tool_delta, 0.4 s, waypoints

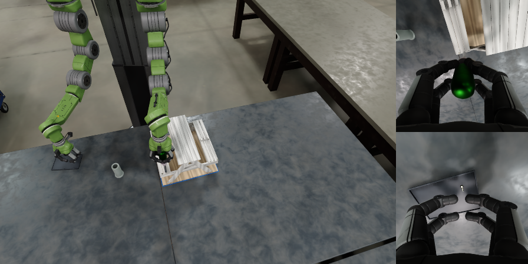R -698 1114 691, -1 100 -5, 98 0 -17, 11, tips 18 -14 130, 18 13 131, -18 13 130, -18 -13 130. L -157 904 569, -4 100 -3, 100 4 1, 7, tips 22 11 142, 18 -13 143, -18 -6 141, -18 11 142. Base. Camera 1909, 0 78 62, 100 0 0

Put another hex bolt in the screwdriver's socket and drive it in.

R500500500499500500499t500500500i500500500m500501500r500500500 L499500503500500500493t496486491i500527485m500519487r500475485 B500500500
